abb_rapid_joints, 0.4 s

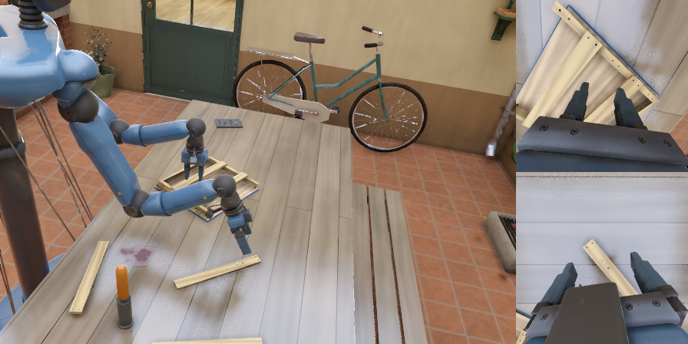R joints 45 22 100 0 -98 -10, 468 -605 111, 29 -29 -91, -58 -81 7, 94. L joints -46 43 69 -1 -112 92, 488 -199 118, 1 1 -100, -73 68 0, 44. Torso joints 598. Base. Camera -210 -1428 1065, 54 65 -54, 81 -58 12
T_ROB_R: MoveAbsJ [45.1,21.8,100.1,0.0,-97.7,-10.1], vmax, fine, tool0;
T_ROB_R: g_MoveTo 94.0;
T_ROB_L: MoveAbsJ [-45.7,42.7,68.7,-0.8,-111.5,92.5], vmax, fine, tool0;
T_ROB_L: g_MoveTo 44.2;
Set_torso [597.9];
Set_base [0.0,0.0,0.0];

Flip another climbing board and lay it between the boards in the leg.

T_ROB_R: MoveAbsJ [46.2,22.7,98.4,-0.1,-97.7,-11.4], vmax, fine, tool0;
T_ROB_R: g_MoveTo 68.0;
T_ROB_L: MoveAbsJ [-45.7,42.7,68.6,-0.8,-111.5,92.5], vmax, fine, tool0;
Set_base [-0.1,-0.1,0.0];
